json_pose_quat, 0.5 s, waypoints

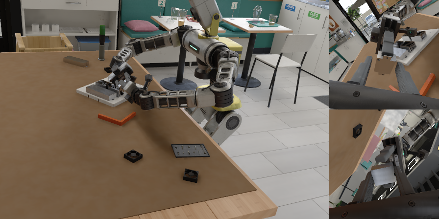R 490 103 201, 11 99 -13, -69 17 70, 40. L 490 123 201, 12 -99 -12, -71 0 -71, 48. Base. Camera 938 1499 818, -38 -81 -44, -92 38 11
{"right": {"position": [0.490, 0.103, 0.201], "rotation": [0.286, -0.250, 0.708, 0.596], "gripper": 0.040}, "left": {"position": [0.490, 0.123, 0.201], "rotation": [0.214, 0.327, -0.673, 0.628], "gripper": 0.048}, "base": [0.000, 0.000, 0.000]}

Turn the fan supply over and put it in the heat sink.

{"right": {"position": [0.490, 0.103, 0.202], "gripper": 0.030}, "left": {"position": [0.487, 0.145, 0.204], "rotation": [0.214, 0.329, -0.675, 0.625]}}
